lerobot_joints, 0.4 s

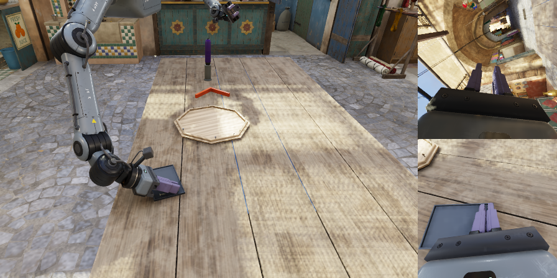R joints -6 67 -50 43 21 56 -121, 336 -659 23, 73 41 -55, 56 -82 13, 6. L joints 81 76 -120 117 33 43 130, 426 166 411, 20 -96 21, 61 -5 -79, 27. Torso joints 479. Base. Camera 537 -1257 595, -13 83 -54, 99 16 1
{"right_j1.pos": -5.6, "right_j2.pos": 66.6, "right_j3.pos": -49.8, "right_j4.pos": 43.5, "right_j5.pos": 21.0, "right_j6.pos": 55.7, "right_j7.pos": -121.2, "right_grip.pos": 6, "left_j1.pos": 81.2, "left_j2.pos": 75.7, "left_j3.pos": -119.8, "left_j4.pos": 117.3, "left_j5.pos": 33.3, "left_j6.pos": 43.4, "left_j7.pos": 129.5, "left_grip.pos": 28, "t1.pos": 479.2, "forward.pos": 0.0, "left.pos": 0.0, "turn_left.pos": 0.0}

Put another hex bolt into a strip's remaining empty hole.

{"right_j1.pos": -6.7, "right_j2.pos": 67.8, "right_j3.pos": -49.4, "right_j4.pos": 45.4, "right_j5.pos": 21.6, "right_j6.pos": 54.9, "right_j7.pos": -120.4, "right_grip.pos": 0, "left_j1.pos": 81.2, "left_j2.pos": 75.7, "left_j3.pos": -119.8, "left_j4.pos": 117.4, "left_j5.pos": 33.3, "left_j6.pos": 43.3, "left_j7.pos": 129.5, "left_grip.pos": 28, "t1.pos": 479.1, "forward.pos": 0.0, "left.pos": 0.0, "turn_left.pos": 0.0}
